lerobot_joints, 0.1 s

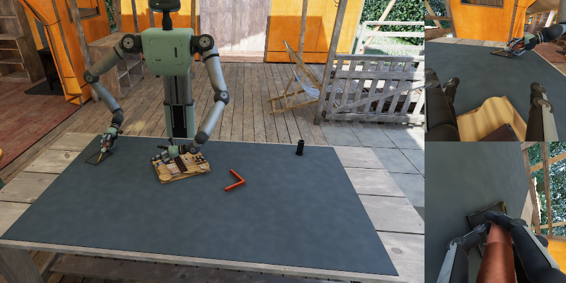R joints 22 59 -112 94 69 -32 83, 392 -391 44, 85 -12 -51, 45 -33 83, 24, tips 0 -13 143, 23 -10 143, 0 29 147, -23 -2 145. L joints 36 25 -70 55 -38 45 102, 491 -22 93, 0 -98 -21, -100 0 0, 126, tips 0 76 145, 23 -102 130, 0 -74 147, -23 -102 129. Torso joints 873. Base. Camera 1806 437 987, -85 -8 -52, -9 100 0
{"right_j1.pos": 21.9, "right_j2.pos": 59.0, "right_j3.pos": -112.4, "right_j4.pos": 94.3, "right_j5.pos": 69.5, "right_j6.pos": -31.9, "right_j7.pos": 83.5, "right_grip.pos": 19, "right_thumb_x.pos": 0.0, "right_thumb_y.pos": -12.6, "right_thumb_z.pos": 142.7, "right_index_x.pos": 23.0, "right_index_y.pos": -9.6, "right_index_z.pos": 142.9, "right_middle_x.pos": 0.0, "right_middle_y.pos": 29.2, "right_middle_z.pos": 146.9, "right_ring_x.pos": -23.0, "right_ring_y.pos": -2.4, "right_ring_z.pos": 144.7, "left_j1.pos": 36.2, "left_j2.pos": 24.6, "left_j3.pos": -70.5, "left_j4.pos": 54.8, "left_j5.pos": -38.2, "left_j6.pos": 44.6, "left_j7.pos": 101.9, "left_grip.pos": 100, "left_thumb_x.pos": 0.0, "left_thumb_y.pos": 76.1, "left_thumb_z.pos": 145.4, "left_index_x.pos": 23.0, "left_index_y.pos": -101.9, "left_index_z.pos": 129.9, "left_middle_x.pos": 0.0, "left_middle_y.pos": -73.8, "left_middle_z.pos": 146.8, "left_ring_x.pos": -23.0, "left_ring_y.pos": -102.5, "left_ring_z.pos": 129.0, "t1.pos": 872.6, "forward.pos": 0.0, "left.pos": 0.0, "turn_left.pos": 0.0}

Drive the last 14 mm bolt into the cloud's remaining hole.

{"right_j1.pos": 21.3, "right_j2.pos": 59.6, "right_j3.pos": -111.1, "right_j4.pos": 94.6, "right_j5.pos": 67.8, "right_j6.pos": -30.9, "right_j7.pos": 91.1, "right_grip.pos": 7, "right_thumb_x.pos": 0.0, "right_thumb_y.pos": 10.5, "right_thumb_z.pos": 130.3, "right_index_x.pos": 23.0, "right_index_y.pos": -9.6, "right_index_z.pos": 141.9, "right_middle_x.pos": 0.0, "right_middle_y.pos": -2.8, "right_middle_z.pos": 134.5, "right_ring_x.pos": -23.0, "right_ring_y.pos": -4.1, "right_ring_z.pos": 144.1, "left_j1.pos": 36.2, "left_j2.pos": 24.6, "left_j3.pos": -70.5, "left_j4.pos": 54.8, "left_j5.pos": -38.2, "left_j6.pos": 44.7, "left_j7.pos": 101.9, "left_grip.pos": 100, "left_thumb_x.pos": 0.0, "left_thumb_y.pos": 76.1, "left_thumb_z.pos": 145.4, "left_index_x.pos": 23.0, "left_index_y.pos": -103.3, "left_index_z.pos": 128.3, "left_middle_x.pos": 0.0, "left_middle_y.pos": -73.8, "left_middle_z.pos": 146.8, "left_ring_x.pos": -23.0, "left_ring_y.pos": -102.5, "left_ring_z.pos": 129.0, "t1.pos": 872.6, "forward.pos": 0.0, "left.pos": 0.2, "turn_left.pos": 0.0}
